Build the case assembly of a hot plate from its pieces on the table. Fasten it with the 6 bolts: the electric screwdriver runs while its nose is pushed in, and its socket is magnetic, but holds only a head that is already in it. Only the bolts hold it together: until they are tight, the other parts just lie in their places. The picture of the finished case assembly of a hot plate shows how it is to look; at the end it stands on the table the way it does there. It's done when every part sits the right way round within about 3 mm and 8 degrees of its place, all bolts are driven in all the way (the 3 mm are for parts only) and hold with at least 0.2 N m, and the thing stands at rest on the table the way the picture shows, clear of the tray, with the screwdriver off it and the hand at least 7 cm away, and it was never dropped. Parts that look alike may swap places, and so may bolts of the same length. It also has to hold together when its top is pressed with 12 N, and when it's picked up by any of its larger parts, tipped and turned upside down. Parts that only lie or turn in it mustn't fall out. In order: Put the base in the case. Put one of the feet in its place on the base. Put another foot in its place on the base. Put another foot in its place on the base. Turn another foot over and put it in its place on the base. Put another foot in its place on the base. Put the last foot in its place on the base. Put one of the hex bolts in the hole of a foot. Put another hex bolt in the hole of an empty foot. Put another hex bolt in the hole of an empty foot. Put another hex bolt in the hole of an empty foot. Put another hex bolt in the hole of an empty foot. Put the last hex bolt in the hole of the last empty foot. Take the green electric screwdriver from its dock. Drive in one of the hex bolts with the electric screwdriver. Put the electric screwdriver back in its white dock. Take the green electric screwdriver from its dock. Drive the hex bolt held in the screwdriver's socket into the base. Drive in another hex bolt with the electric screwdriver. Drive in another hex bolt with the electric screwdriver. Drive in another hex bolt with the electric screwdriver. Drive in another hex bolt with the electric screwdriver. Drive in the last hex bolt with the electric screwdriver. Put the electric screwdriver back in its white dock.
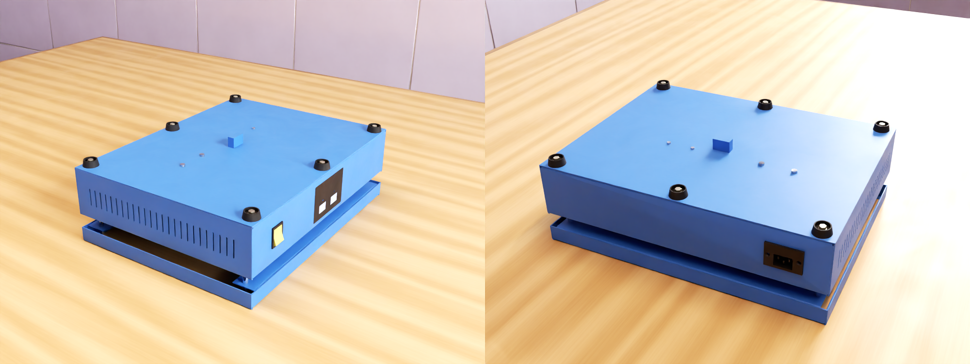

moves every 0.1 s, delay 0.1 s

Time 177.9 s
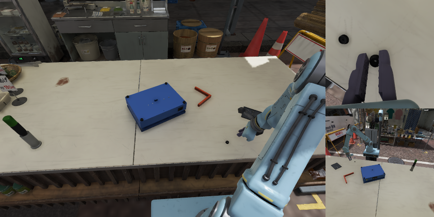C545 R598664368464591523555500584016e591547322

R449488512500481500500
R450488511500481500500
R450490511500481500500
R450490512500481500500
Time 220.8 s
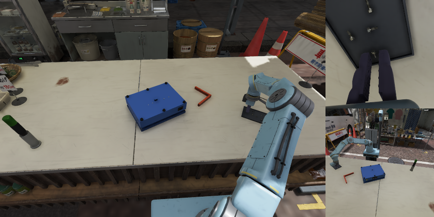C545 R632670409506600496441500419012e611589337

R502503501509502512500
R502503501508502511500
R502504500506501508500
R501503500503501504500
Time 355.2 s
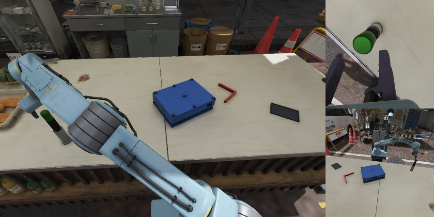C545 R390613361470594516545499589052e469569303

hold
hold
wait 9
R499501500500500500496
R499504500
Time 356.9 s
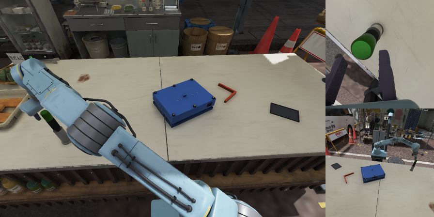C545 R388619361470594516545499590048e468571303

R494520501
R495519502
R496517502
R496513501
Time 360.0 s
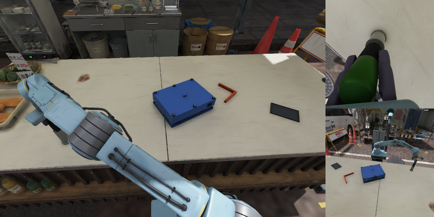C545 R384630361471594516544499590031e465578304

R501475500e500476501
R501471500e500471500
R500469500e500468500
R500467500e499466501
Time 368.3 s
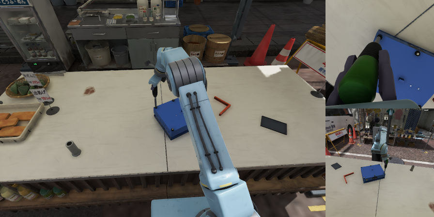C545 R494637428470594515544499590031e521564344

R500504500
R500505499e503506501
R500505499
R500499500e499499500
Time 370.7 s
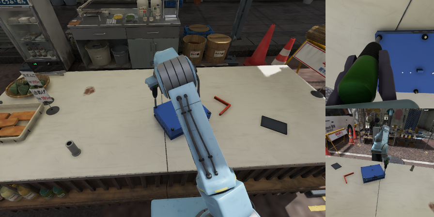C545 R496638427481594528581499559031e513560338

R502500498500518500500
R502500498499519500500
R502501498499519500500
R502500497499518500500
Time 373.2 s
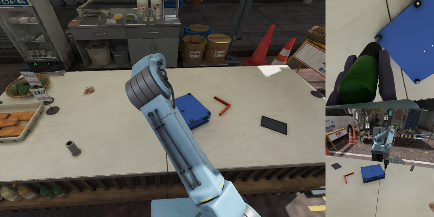C545 R497638426501594534600499500031e496565331

R500500499500500500500
R500502500
R500504500
R499505500
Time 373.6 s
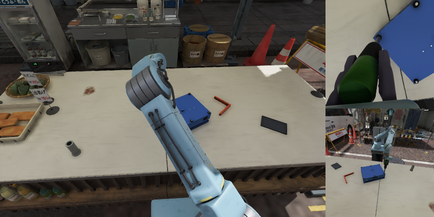C545 R498638426501594534600499500031e496565331

R499505500
R499505500
hold
hold
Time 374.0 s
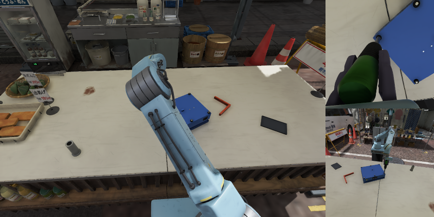C545 R498639426501594534600499500031e496565331

hold
hold
hold
hold
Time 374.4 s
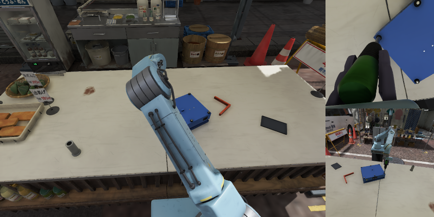C545 R497639426501594534600499500031e496565331

R501505501
R501506501
R501506501
R501506500
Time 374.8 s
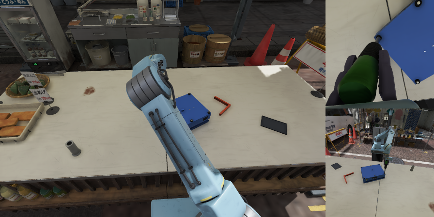C545 R497639426500594534600500500031e496565331

R501506500
hold
R500507502
hold
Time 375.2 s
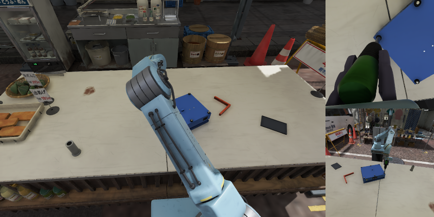C545 R497639426501594534600499500031e496565331

hold
R500507501
R499507500
R499507500
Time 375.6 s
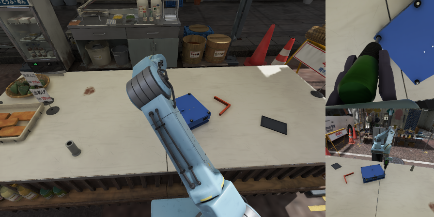C545 R497639426501594534600499500031e496565332

R500507500
R501508499
R502507500
R503506500
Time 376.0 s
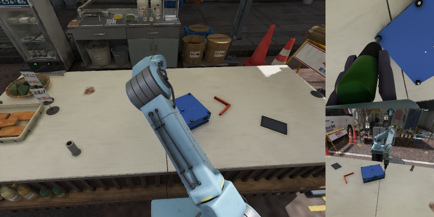C545 R497639426500594535600500500030e496565331

R502505502
R502505502
R501507502
R499507502
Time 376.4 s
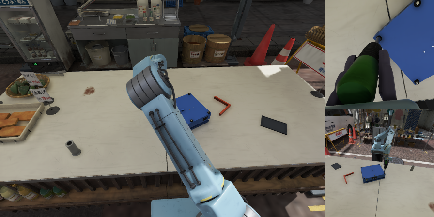C545 R498640426501594534600499500030e496566332

R499505502
R499506502
R499506500
R500506498
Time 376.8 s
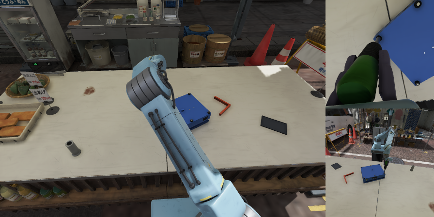C545 R497641426501594534600499500030e496566332

R499506498
R500507500
hold
R501507500
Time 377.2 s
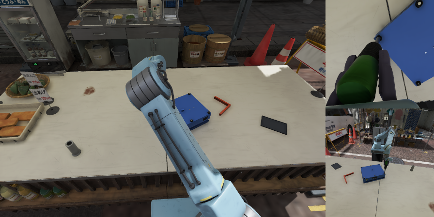C545 R497641426500594535600500500030e496566331

hold
R499508501
hold
R500507499
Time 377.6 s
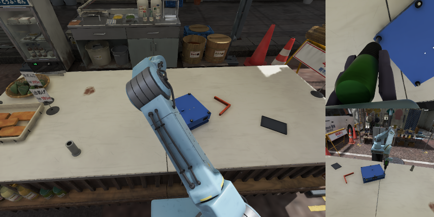C545 R497641426499594535600500500030e497565332

hold
hold
hold
R500507500
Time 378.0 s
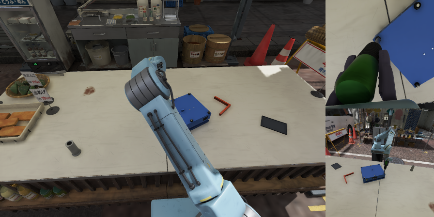C545 R497641426502594535600498500031e496566332

Re489510499
hold
hold
hold
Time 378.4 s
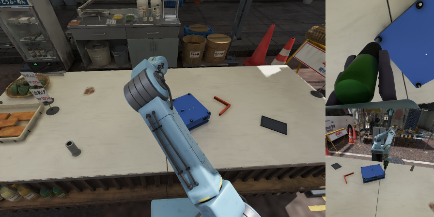C545 R498641426499593536600501500030e493567331

hold
R499508500
hold
hold
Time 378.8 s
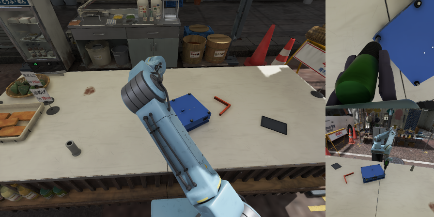C545 R497641426501594533600498500030e493568332

hold
R499506500
hold
hold
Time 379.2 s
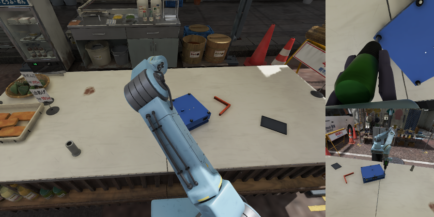C545 R498641426499595533600501499030e494568332

hold
hold
hold
hold
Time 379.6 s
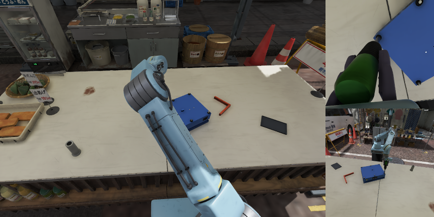C545 R498641426499594533600501499030e494568332

hold
hold
hold
hold
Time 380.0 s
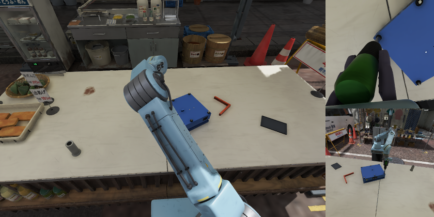C545 R498641426499594533600501499030e494568332

hold
hold
hold
hold
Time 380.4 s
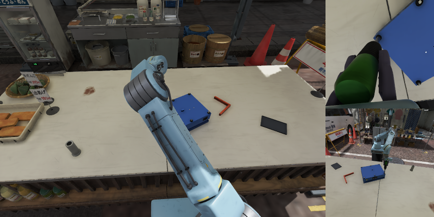C545 R498641426499594533600501499030e494568332

hold
hold
hold
hold
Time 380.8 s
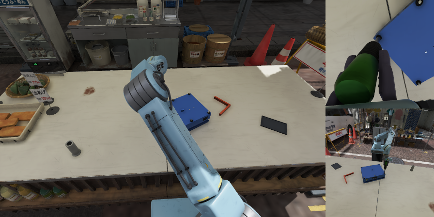C545 R498641426499594533600501499030e494568332

hold
hold
hold
R498507499
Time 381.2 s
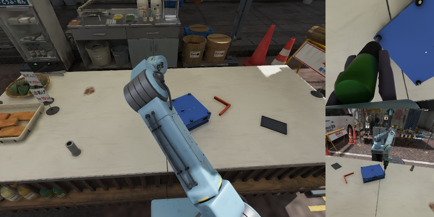C545 R498641426500594534600500499030e493568331

hold
hold
hold
hold
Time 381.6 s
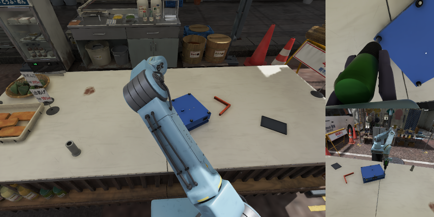C545 R498641426499594534600501499030e494568332

hold
hold
hold
hold
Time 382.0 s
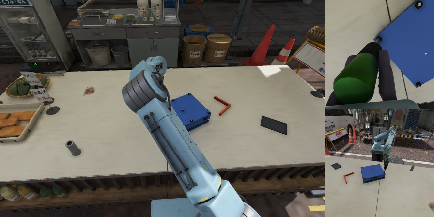C545 R498642426500594535600500499030e493568331

hold
R499506498
hold
hold
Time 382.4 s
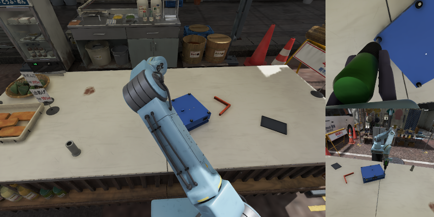C545 R498642426500593535600500499030e493568331

hold
hold
hold
hold
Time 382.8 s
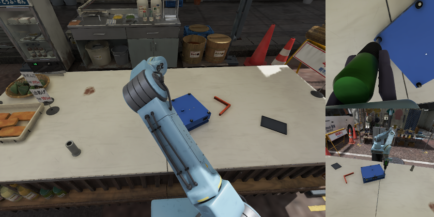C545 R498642426500594535600501499030e493568331

hold
hold
hold
hold
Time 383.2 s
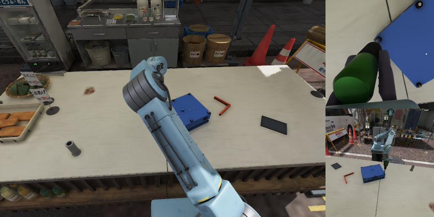C545 R498642426500594535600501499030e493568331

hold
R499503498
R500498498497500500500
R504493500497498500500
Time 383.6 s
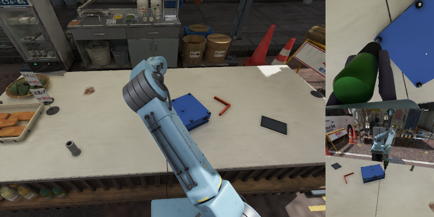C545 R498641426500594535600501499030e494567331

R508491501498493500500
R519487508499484499500
R533483517501474497500
R544484523502467497500
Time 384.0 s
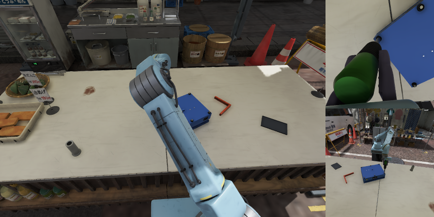C545 R502638428491594532599504516032e505564336

R551485524502462496500
R551488523502463496500
R544493519501469496500
R530497512501478497500
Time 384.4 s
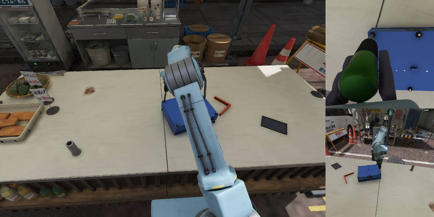C545 R520635438477594526578502563032e527567347

R517500506501488498500
R510500502500495498500
R507499500
hold
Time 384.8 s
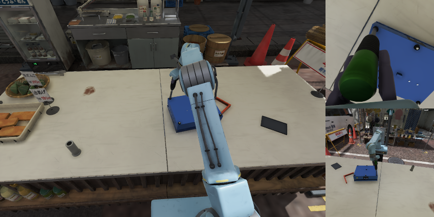C545 R525636441473594522566502575031e532571350

R506498499501500497500
hold
hold
hold
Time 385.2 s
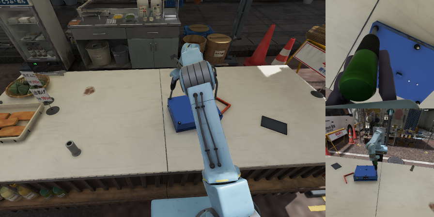C545 R525636441473594522566502575031e532571350

hold
hold
hold
hold
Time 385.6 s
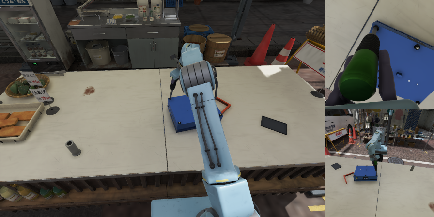C545 R525636441473594521566502575031e532571350

hold
hold
hold
hold
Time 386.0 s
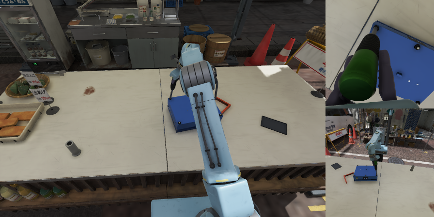C545 R525636441473594521566502575031e532571350

hold
hold
hold
hold
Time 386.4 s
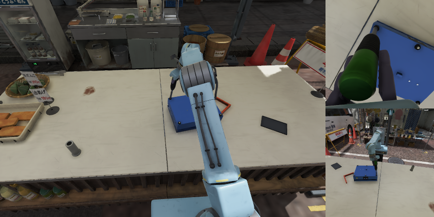C545 R525636441473594521566502575031e532571350

hold
hold
hold
hold
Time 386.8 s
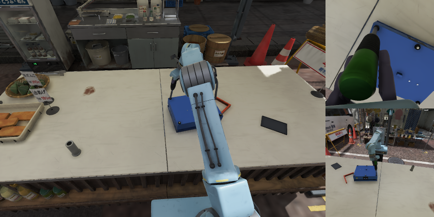C545 R525636441473594521566502575031e532571350

hold
hold
hold
hold
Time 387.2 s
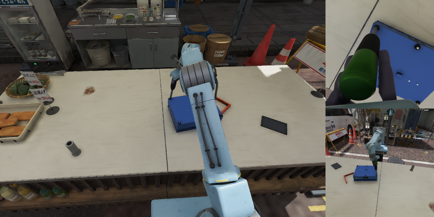C545 R525636441473594521566502575031e532571350

hold
hold
hold
hold
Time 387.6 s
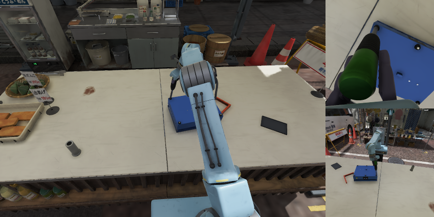C545 R525636441473594521566502575031e532571350

hold
hold
hold
hold
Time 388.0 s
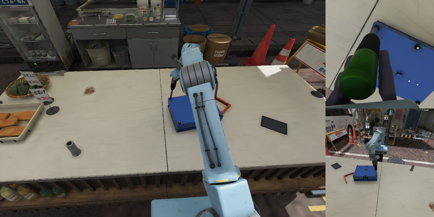C545 R525636441473594522566502575031e532571350

hold
hold
hold
hold
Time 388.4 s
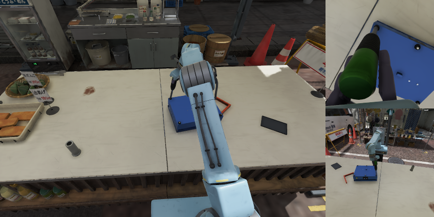C545 R525636441473594522566502575031e532571350

hold
hold
hold
R505496499
